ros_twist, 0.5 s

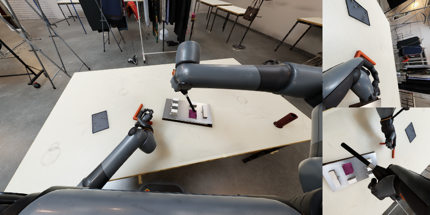R 564 -110 248, 60 -56 -57, -1 70 -71, 0, tips 38 58 105, 24 37 70, 6 37 69, -12 33 64. L 524 88 95, 92 -37 9, -35 -72 60, 0, tips 17 -40 107, 24 -50 108, 6 -45 65, -13 -42 58. Base. Camera 127 3 597, 64 2 -77, 4 -100 0

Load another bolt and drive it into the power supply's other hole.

right_twist: {linear: {x: -0.011, y: 0.185, z: 0.019}, angular: {x: 0.65, y: 0.28, z: 1.10}}
right_gripper: {position: 0.000}
right_thumb: {thumb_x: 0.000, thumb_y: 0.000, thumb_z: 0.000}
right_index: {index_x: 0.000, index_y: 0.000, index_z: 0.000}
right_middle: {middle_x: 0.000, middle_y: 0.000, middle_z: 0.000}
right_ring: {ring_x: 0.000, ring_y: 0.000, ring_z: 0.000}
left_twist: {linear: {x: 0.000, y: 0.000, z: 0.000}, angular: {x: 0.00, y: 0.00, z: 0.00}}
left_gripper: {position: 0.000}
left_thumb: {thumb_x: 0.000, thumb_y: 0.000, thumb_z: 0.000}
left_index: {index_x: 0.000, index_y: 0.000, index_z: 0.000}
left_middle: {middle_x: 0.000, middle_y: 0.000, middle_z: 0.000}
left_ring: {ring_x: 0.000, ring_y: 0.000, ring_z: 0.000}
cmd_vel: {linear: {x: 0.000, y: 0.000}, angular: {z: 0.000}}
